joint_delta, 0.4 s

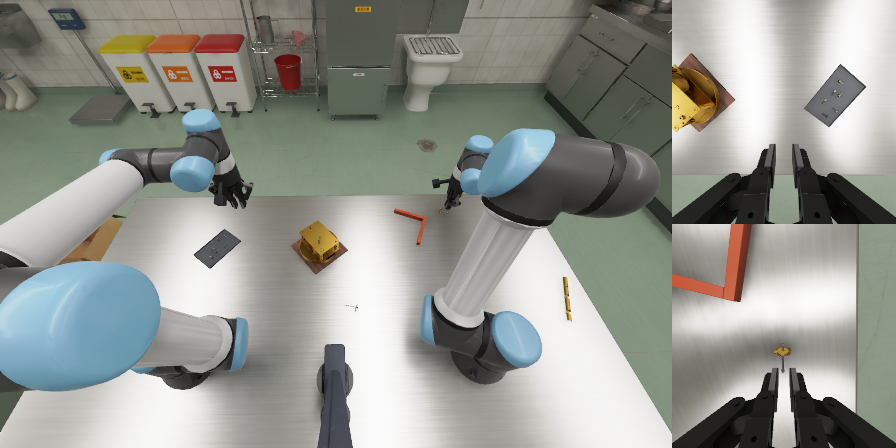R joints -19 19 113 133 90 -100, 603 -466 59, 0 0 -100, 99 -16 0, 12. L joints -2 -10 117 107 90 -2, 472 301 230, 1 -1 -100, 0 100 -1, 18. Camera -86 -1 856, 60 -1 -80, -2 -100 0

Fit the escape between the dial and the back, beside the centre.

R501527513541500501500
